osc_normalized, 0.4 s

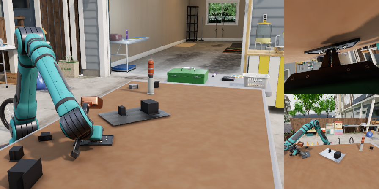R 649 -363 19, -11 81 -57, -99 -14 0, 6. Camera 1116 -1372 475, -25 94 -25, 97 26 0

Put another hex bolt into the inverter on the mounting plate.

[-0.015, 0.023, 0.162, -0.011, -0.007, 0.000, 0.99]
